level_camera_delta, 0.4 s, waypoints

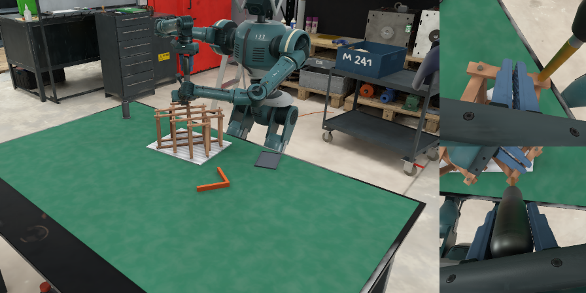R -153 482 1806, 0 100 1, -93 0 36, 34. L -187 635 1791, -24 52 82, 96 0 28, 4. Base. Camera 821, 0 44 90, 100 -1 0

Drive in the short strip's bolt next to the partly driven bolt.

R499504500499500500466 L500506500499500499503 B500500500
